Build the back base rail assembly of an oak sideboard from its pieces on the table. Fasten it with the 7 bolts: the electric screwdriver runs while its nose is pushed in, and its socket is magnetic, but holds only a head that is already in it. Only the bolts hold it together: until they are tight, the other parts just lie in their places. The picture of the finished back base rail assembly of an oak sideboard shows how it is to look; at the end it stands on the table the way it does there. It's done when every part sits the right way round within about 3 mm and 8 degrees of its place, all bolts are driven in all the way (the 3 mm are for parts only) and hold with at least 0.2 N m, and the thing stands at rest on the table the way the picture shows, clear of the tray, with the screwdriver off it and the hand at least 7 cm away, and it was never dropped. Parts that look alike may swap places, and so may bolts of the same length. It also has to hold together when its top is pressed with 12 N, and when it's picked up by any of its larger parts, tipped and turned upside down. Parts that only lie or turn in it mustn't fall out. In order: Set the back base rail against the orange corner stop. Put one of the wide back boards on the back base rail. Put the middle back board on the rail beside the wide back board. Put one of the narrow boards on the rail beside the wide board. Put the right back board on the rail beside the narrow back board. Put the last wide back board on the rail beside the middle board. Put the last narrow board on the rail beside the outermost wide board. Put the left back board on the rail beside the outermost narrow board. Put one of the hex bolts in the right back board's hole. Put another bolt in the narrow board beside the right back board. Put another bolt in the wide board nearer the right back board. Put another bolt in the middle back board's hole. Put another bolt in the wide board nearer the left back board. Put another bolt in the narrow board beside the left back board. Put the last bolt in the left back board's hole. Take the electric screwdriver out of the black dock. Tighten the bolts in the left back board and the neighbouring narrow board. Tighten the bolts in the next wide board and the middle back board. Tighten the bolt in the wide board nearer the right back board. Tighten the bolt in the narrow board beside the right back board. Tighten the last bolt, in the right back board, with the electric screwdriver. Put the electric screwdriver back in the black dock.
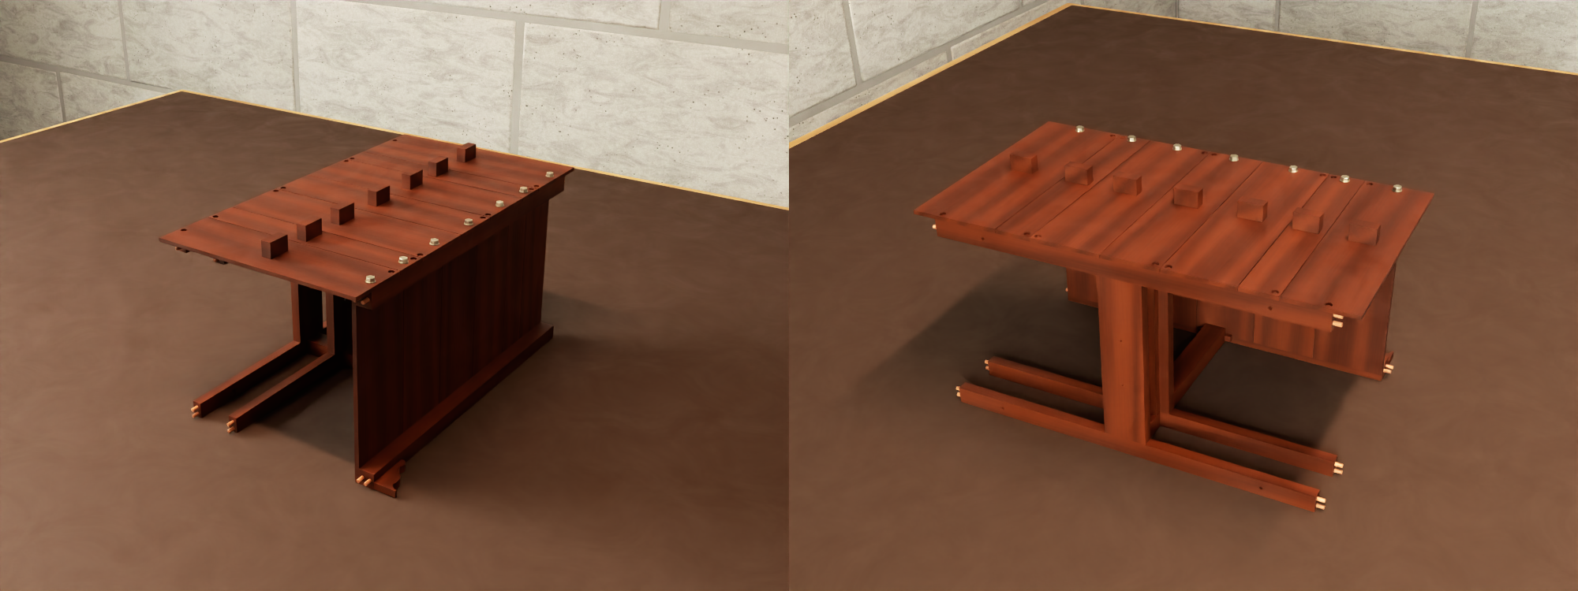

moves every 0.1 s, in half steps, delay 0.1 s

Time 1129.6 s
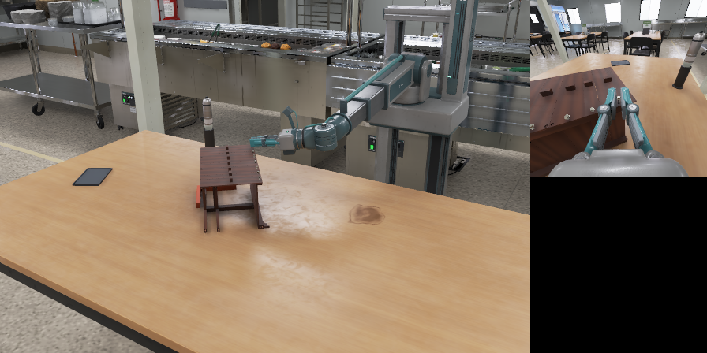C523 R490646656403512520521500598007e558636665

hold
R498506499
hold
R498506499
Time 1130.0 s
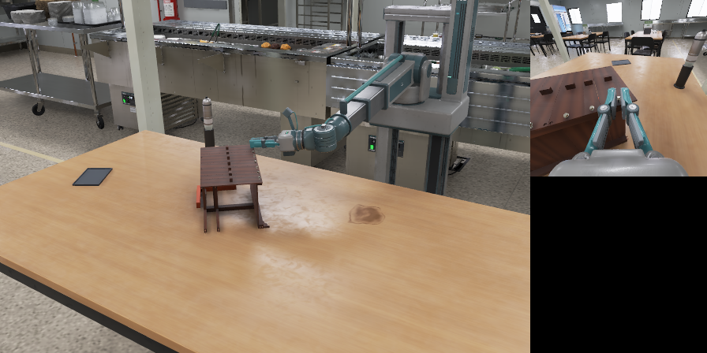C523 R489647656403512520520500598007e558637665

R500506500
R500506500
hold
hold
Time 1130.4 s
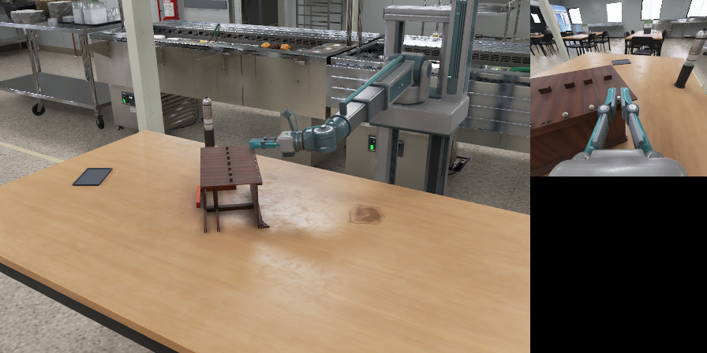C523 R489648656403512520520500598007e558638665

hold
hold
hold
hold
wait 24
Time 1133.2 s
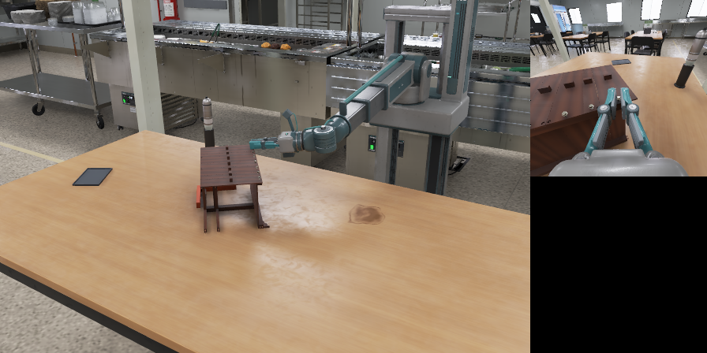C523 R489648656403512520520500598007e558638665

hold
hold
R500500500500500500506
hold
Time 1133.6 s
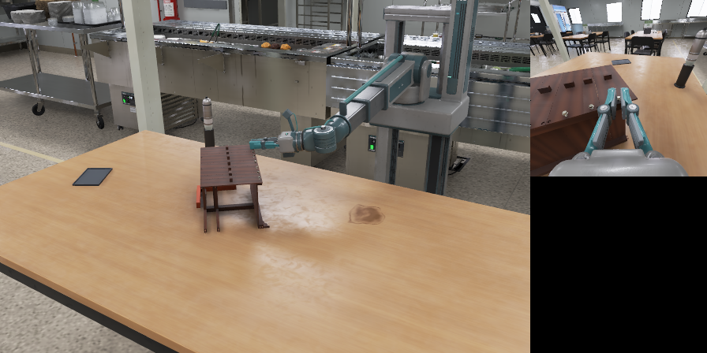C523 R489648656403512520520500598007e558638665

hold
hold
hold
hold
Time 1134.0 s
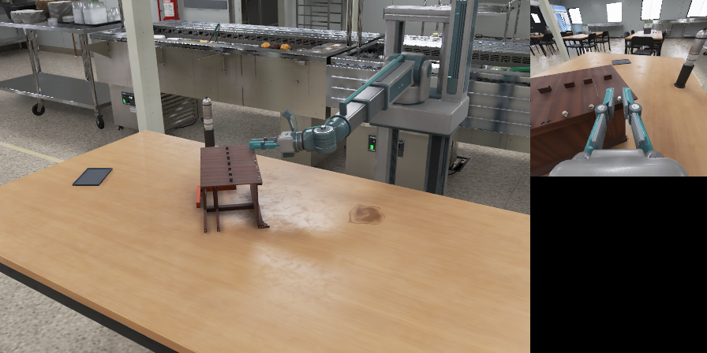C523 R489648656403512520520500598013e558638665

hold
hold
hold
hold
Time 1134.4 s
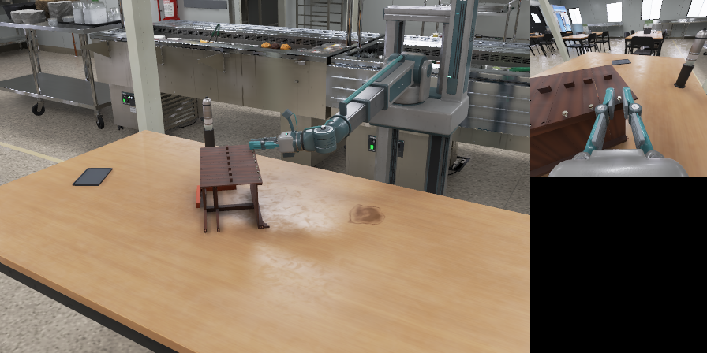C523 R489648656403512520520500598013e558638665

hold
hold
hold
hold
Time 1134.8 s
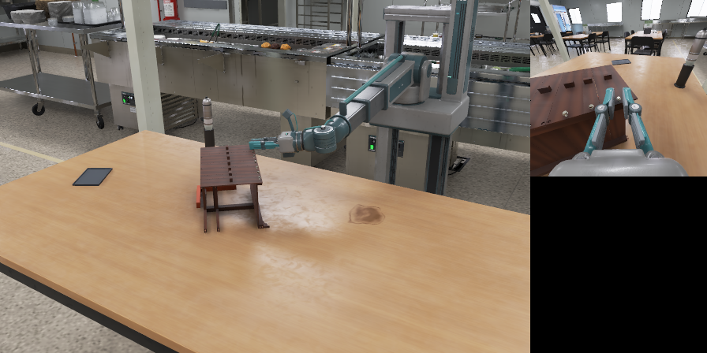C523 R489648656403512520520500598013e558638665

hold
hold
hold
hold
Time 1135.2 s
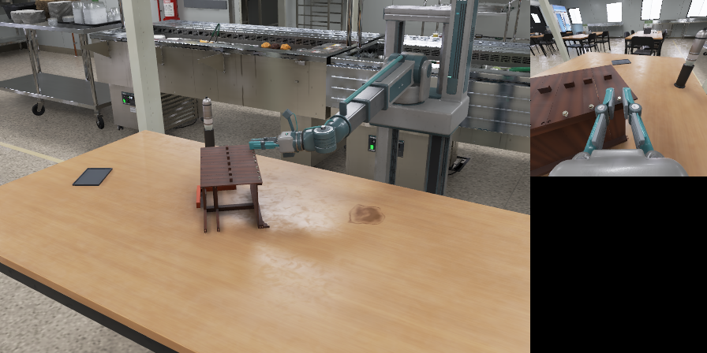C523 R489648656403512520520500598013e558638665

hold
hold
hold
hold
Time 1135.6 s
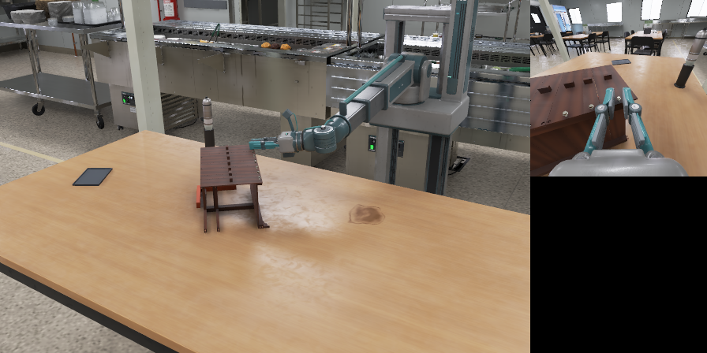C523 R489648656403512520520500598013e558638665

hold
hold
hold
hold
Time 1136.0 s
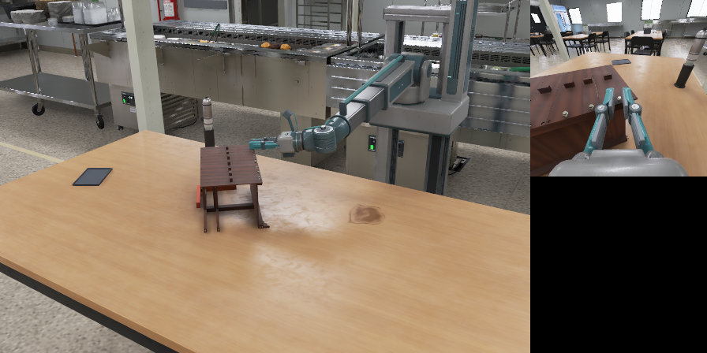C523 R489648656403512520520500598013e558638665

hold
hold
hold
hold
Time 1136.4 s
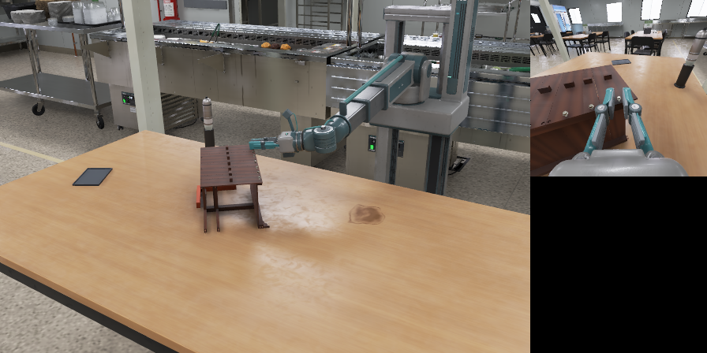C523 R489648656403512520520500598013e558638665

hold
hold
hold
hold
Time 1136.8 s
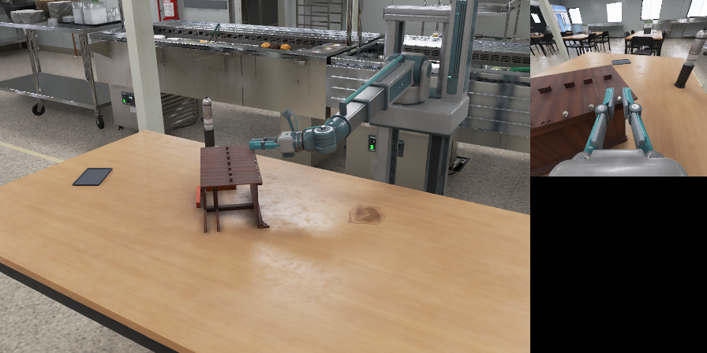C523 R489648656403512520520500598013e558638665

hold
hold
hold
hold
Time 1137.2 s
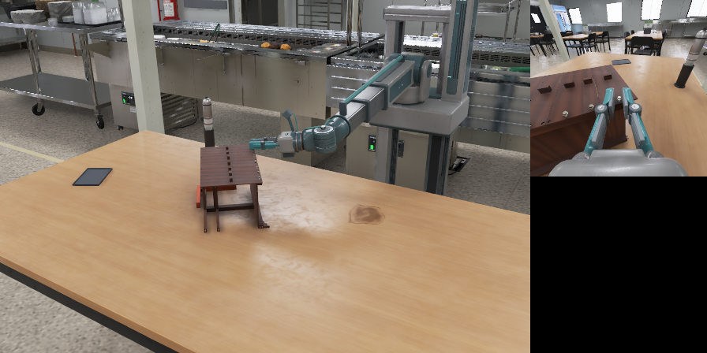C523 R489648656403512520520500598013e558638665

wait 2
R509496498
R520488496
R535472494
R548454492498502499540
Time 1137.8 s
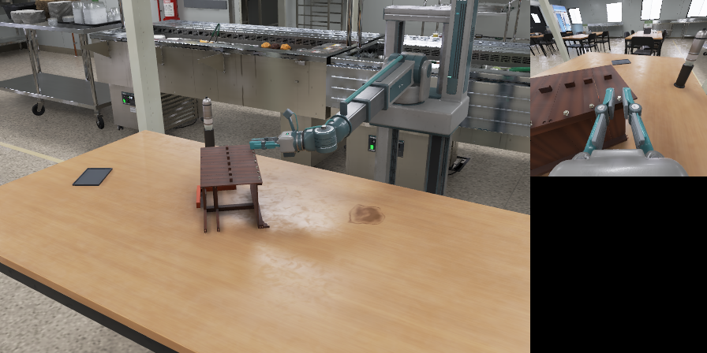C523 R490648656403512520520500598013e559638665

R537444509483512495540
R510444536464526489540
R478452566444540485536
R455462587432550483500
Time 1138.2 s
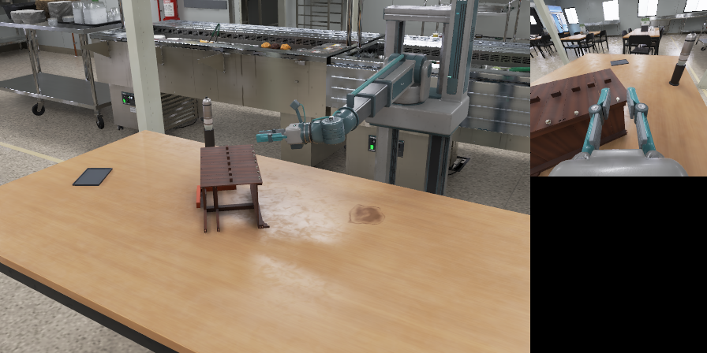C523 R496641655403514522522504597027e563630664

R447468593427556484500
R440472593427560486500
R440474593429562487500
R440474595431564487500
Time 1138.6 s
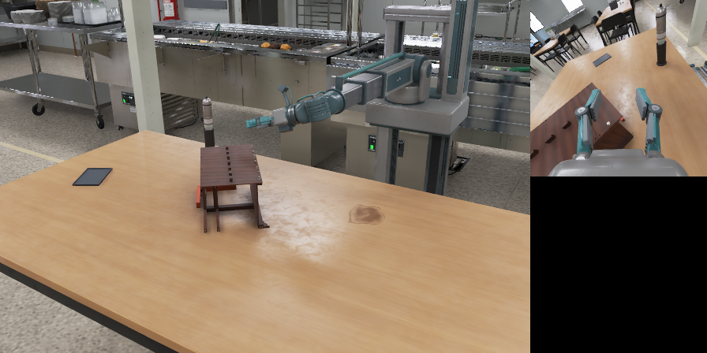C523 R488635670415535539550536579056e551616668

R440474595432566490500
R440474595434568490500
R440472593435570493500
R440472593437570493500
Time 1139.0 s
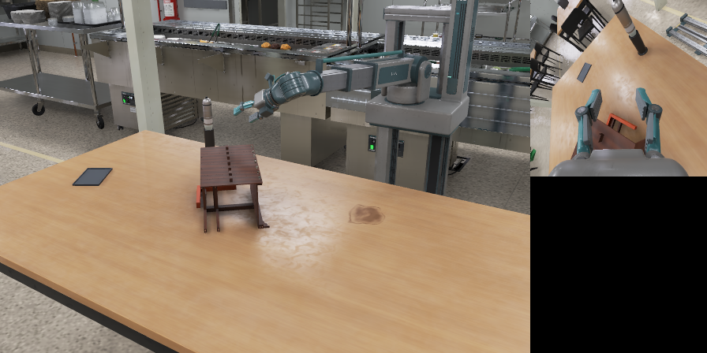C523 R479631684433556548574554540056e534602675

R440472595439572494500
R438472594439574494500
R437474596442574493500
R435474597444576493500
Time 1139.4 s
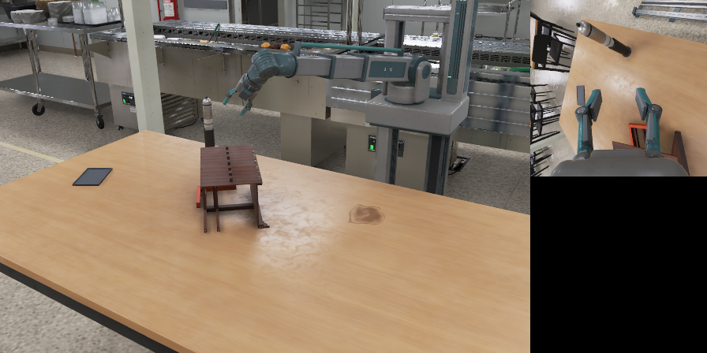C523 R471628697451572549582558497056e515589687

R432476599444576493500
R429478602446578492500
R427484603447578490500
R426486607447578488500
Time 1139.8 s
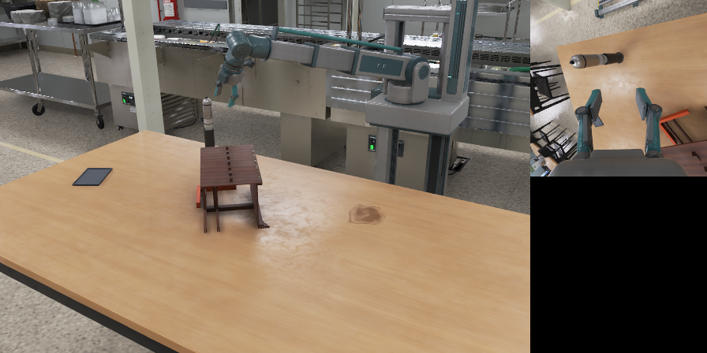C523 R461624711471587539573547449056e495579705

R426494607449578489500
R428500608450580487500
R434506599454574486500
R442510587458564485500
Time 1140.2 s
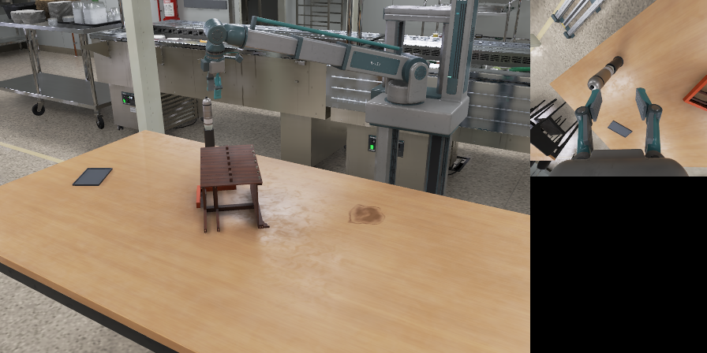C523 R449622729491598519541520411056e476573728

R458510562470546489500
R476506537483528495500
hold
hold
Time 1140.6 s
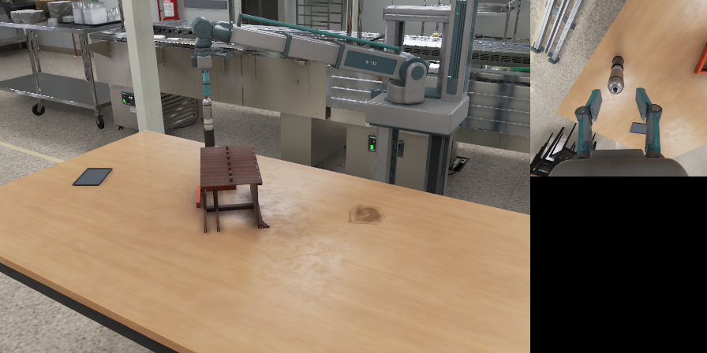C523 R441624741501600501514501401056e464573746

hold
hold
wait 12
R498510501
R497524503498500499500
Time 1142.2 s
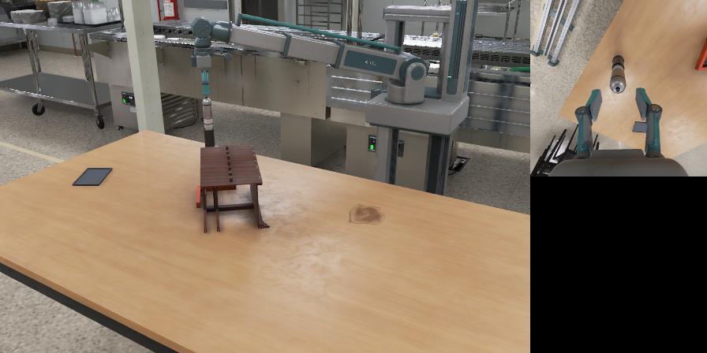C523 R441624741501600500512500401056e464573747

R499546504
R499564504
R501578502
R499588502
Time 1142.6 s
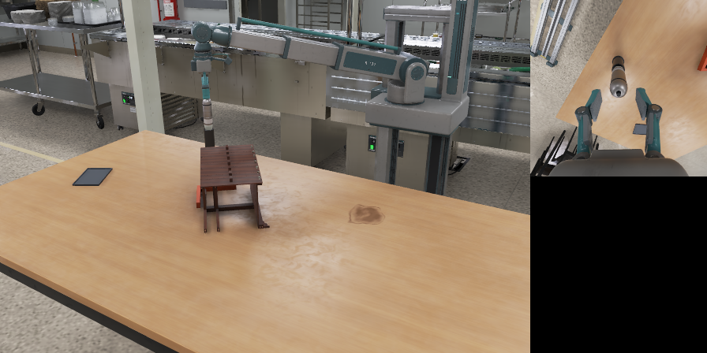C523 R441629742501600500512499401056e464578748

R499586502
R499576502
R500558500
R500540500
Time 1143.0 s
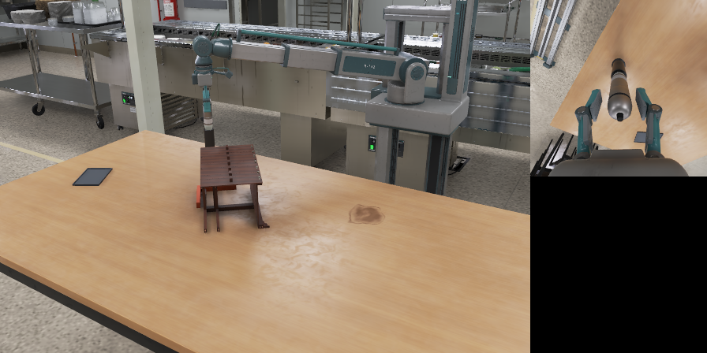C523 R441642742501600500512499401056e464589748

R501526498
hold
hold
hold
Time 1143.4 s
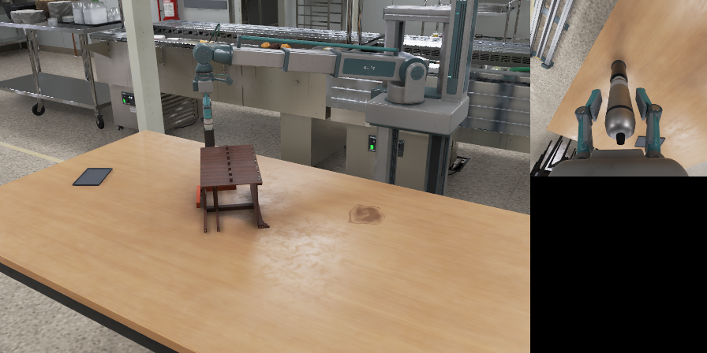C523 R441647742501600500512499401056e464594748

R500500500500500500460
R500500500500500500460
R500500500500500500460
R500500500500500500460
R500500500500500500461
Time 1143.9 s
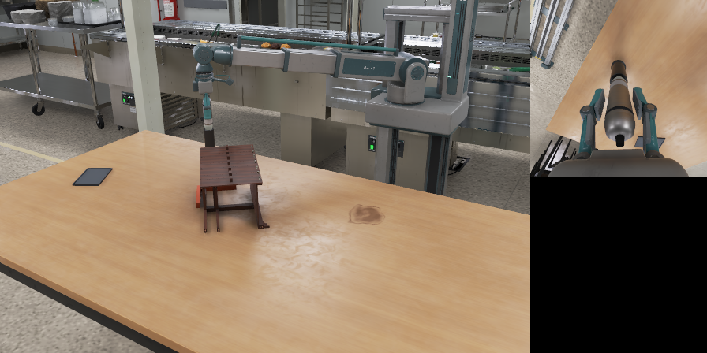C523 R441648742501600500512499401039e464594748

hold
hold
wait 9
R499490502
R499476502
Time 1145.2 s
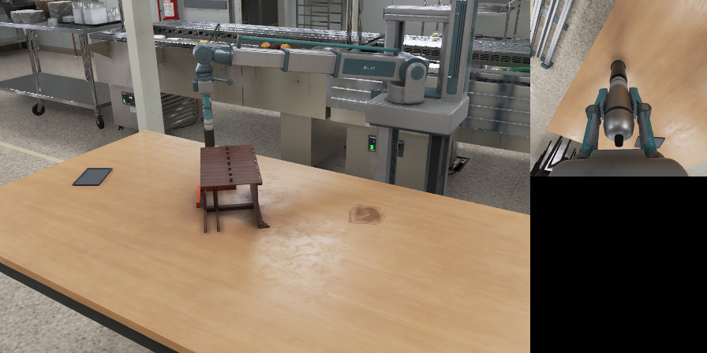C523 R441648742501600499512499401034e464594748

R498454499
R498432499
R499414496
R501402496
